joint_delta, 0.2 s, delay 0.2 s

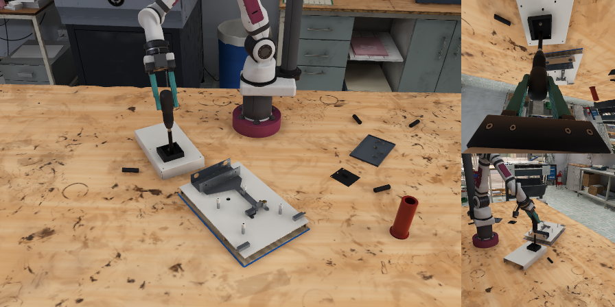R joints 70 13 118 24 68 -134, 246 -260 218, 54 20 -82, -34 94 0, 37. Camera 1276 -46 815, -80 -3 -60, -4 100 0

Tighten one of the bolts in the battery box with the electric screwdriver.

R475494503490472540490
